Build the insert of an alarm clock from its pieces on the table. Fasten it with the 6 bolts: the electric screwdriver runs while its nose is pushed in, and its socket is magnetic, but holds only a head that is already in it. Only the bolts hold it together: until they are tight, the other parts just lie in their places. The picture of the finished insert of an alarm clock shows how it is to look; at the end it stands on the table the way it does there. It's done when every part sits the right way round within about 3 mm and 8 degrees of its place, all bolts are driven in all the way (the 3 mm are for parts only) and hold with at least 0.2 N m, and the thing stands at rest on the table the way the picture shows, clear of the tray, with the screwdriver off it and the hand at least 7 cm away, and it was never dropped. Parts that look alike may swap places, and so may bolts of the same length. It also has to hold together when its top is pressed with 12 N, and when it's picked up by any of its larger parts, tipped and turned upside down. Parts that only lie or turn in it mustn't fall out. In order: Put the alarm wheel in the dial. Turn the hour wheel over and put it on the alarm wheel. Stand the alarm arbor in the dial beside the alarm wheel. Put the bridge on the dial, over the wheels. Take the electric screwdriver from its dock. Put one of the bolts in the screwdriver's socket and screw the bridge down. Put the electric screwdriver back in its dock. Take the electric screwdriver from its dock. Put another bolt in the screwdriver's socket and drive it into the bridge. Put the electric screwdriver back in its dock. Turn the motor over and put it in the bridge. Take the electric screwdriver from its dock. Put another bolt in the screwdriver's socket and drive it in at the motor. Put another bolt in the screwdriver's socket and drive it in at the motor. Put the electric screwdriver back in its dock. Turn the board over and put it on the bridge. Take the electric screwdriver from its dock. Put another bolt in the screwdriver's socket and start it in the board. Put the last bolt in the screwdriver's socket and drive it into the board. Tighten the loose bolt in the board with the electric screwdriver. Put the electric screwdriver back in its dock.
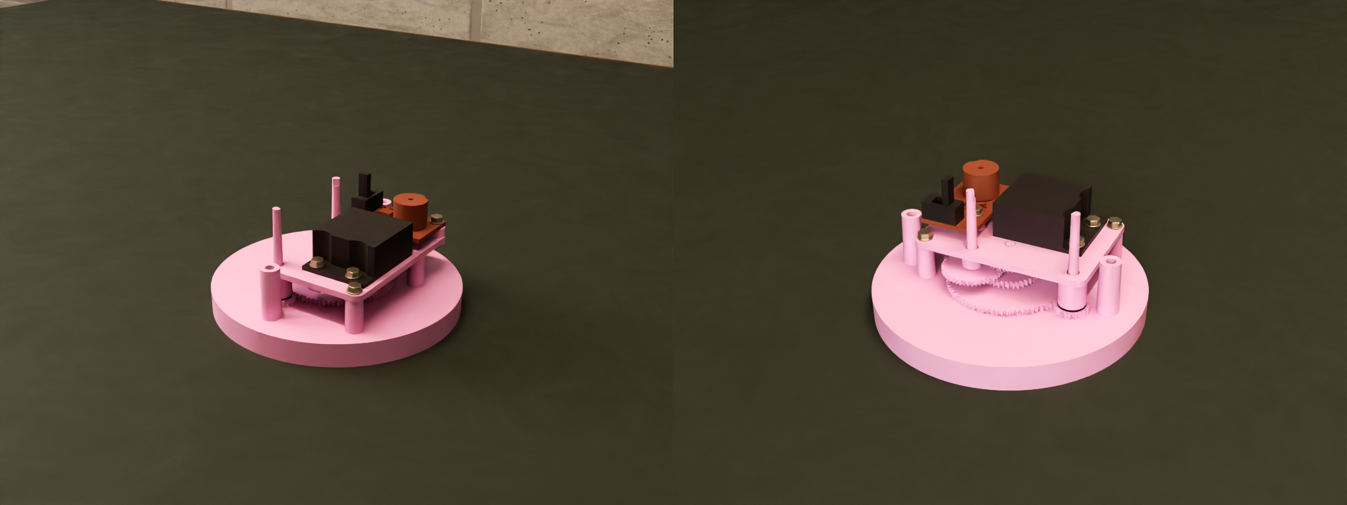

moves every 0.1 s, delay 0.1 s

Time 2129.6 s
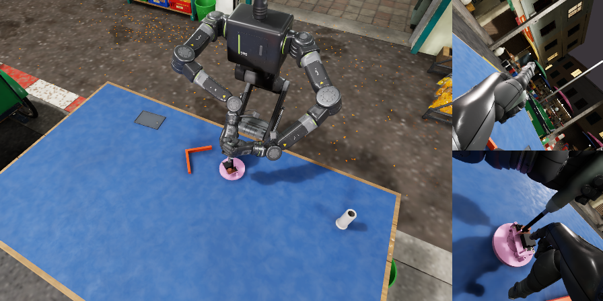C554 R505749429498599490476490404069t515490623i515604624m506544574r490540566l479539559e451675503 L493705418422480560559512580000t566405579i521455585m505464576r489466572l471456573e603686446

hold
hold
hold
hold
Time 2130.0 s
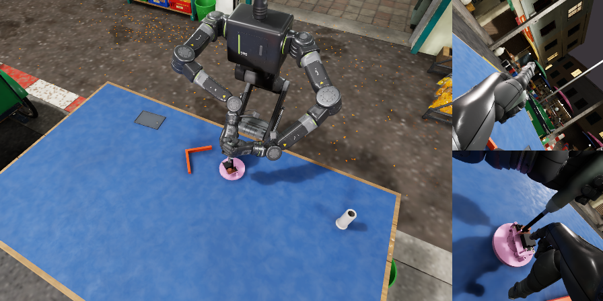C554 R505749429498599490476490404069t515490623i515604624m506544574r490540566l479539559e451675503 L493705418422480560559512580000t566405579i521455585m505464576r489466572l471456573e603686446

hold
hold
hold
hold
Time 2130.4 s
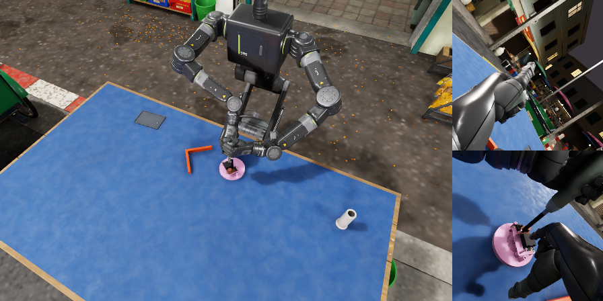C554 R505749429498599490476490404069t515490623i515604624m506544574r490540566l479539559e451675503 L493705418422480560559512580000t566405579i521455585m505464576r489466572l471456573e603686446

hold
hold
hold
hold
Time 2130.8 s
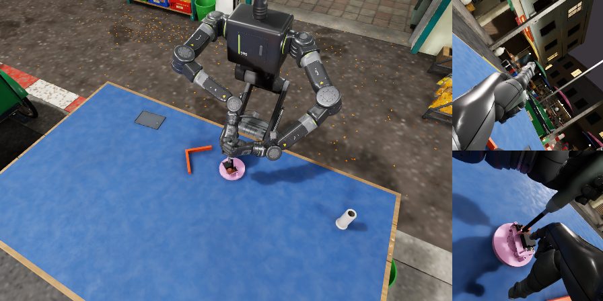C554 R505749429498599490476490404069t515490623i515604624m506544574r490540566l479539559e451675503 L493705418422480560559512580000t566405579i521455585m505464576r489466572l471456573e603686446

hold
hold
hold
hold
